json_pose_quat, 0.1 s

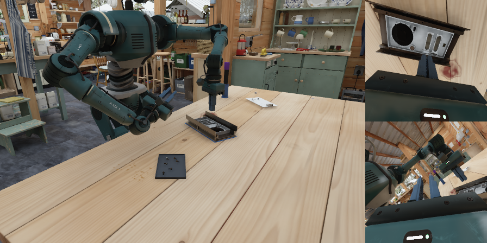R 368 -139 194, 0 93 37, 87 19 -46, 16. L 457 53 91, 0 -1 -100, -89 46 0, 2. Base. Camera 933 -906 436, -52 78 -36, 83 55 0
{"right": {"position": [0.368, -0.139, 0.194], "rotation": [0.718, -0.484, -0.279, -0.415], "gripper": 0.016}, "left": {"position": [0.457, 0.053, 0.091], "rotation": [0.002, 0.520, -0.854, 0.004], "gripper": 0.002}, "base": [0.000, 0.000, 0.000]}

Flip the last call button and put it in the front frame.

{"left": {"rotation": [0.003, 0.520, -0.854, 0.003], "gripper": 0.006}, "base": [0.000, 0.001, 0.000]}
